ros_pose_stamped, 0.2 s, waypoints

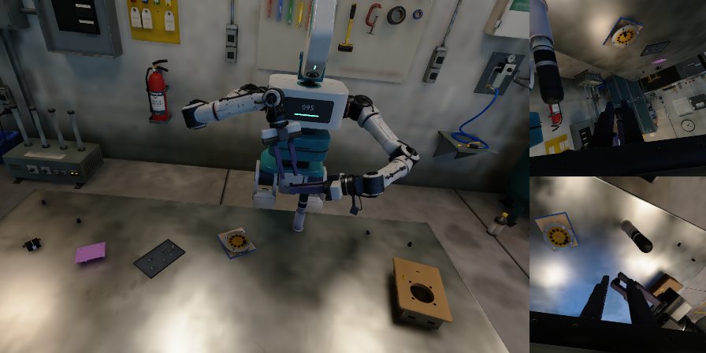R 450 -72 303, 30 30 -91, -22 95 24, 34. L 477 -49 259, -28 -88 -38, 91 -37 18, 15. Base. Camera 1304 -185 855, -83 3 -56, -3 100 9
right_pose: {position: {x: 0.4502, y: -0.0724, z: 0.3028}, orientation: {x: -0.089, y: 0.972, z: 0.139, w: 0.167}}
right_gripper: {position: 0.0342}
left_pose: {position: {x: 0.4773, y: -0.0495, z: 0.2595}, orientation: {x: 0.715, y: 0.422, z: -0.414, w: 0.372}}
left_gripper: {position: 0.0151}
base: {forward: 0.0000, left: 0.0000, turn_left: 0.000}

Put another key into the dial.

right_pose: {position: {x: 0.4516, y: -0.0720, z: 0.3008}, orientation: {x: -0.089, y: 0.972, z: 0.139, w: 0.167}}
right_gripper: {position: 0.0222}
left_pose: {position: {x: 0.4775, y: -0.0492, z: 0.2593}, orientation: {x: 0.715, y: 0.422, z: -0.414, w: 0.372}}
left_gripper: {position: 0.0000}
base: {forward: -0.0002, left: 0.0000, turn_left: 0.000}
